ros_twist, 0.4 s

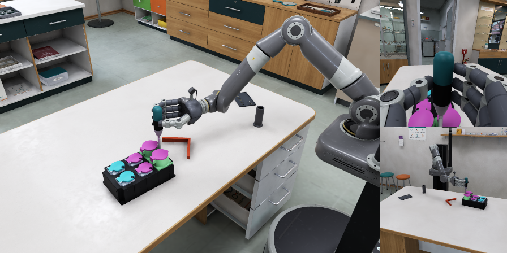R 637 513 237, 30 95 0, 95 -30 0, 29, tips 0 -29 176, 30 24 177, 0 24 178, -30 24 178. Base. Camera -129 1197 915, 55 -61 -57, -74 -67 1

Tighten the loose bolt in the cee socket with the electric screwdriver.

twist: {linear: {x: -0.001, y: 0.002, z: -0.010}, angular: {x: -0.02, y: 0.00, z: 0.00}}
gripper: {position: 0.014}
thumb: {thumb_x: 0.000, thumb_y: 0.000, thumb_z: 0.000}
index: {index_x: 0.000, index_y: 0.000, index_z: 0.000}
middle: {middle_x: 0.000, middle_y: 0.000, middle_z: 0.000}
ring: {ring_x: 0.000, ring_y: 0.000, ring_z: 0.000}
cmd_vel: {linear: {x: 0.000, y: 0.000}, angular: {z: 0.000}}
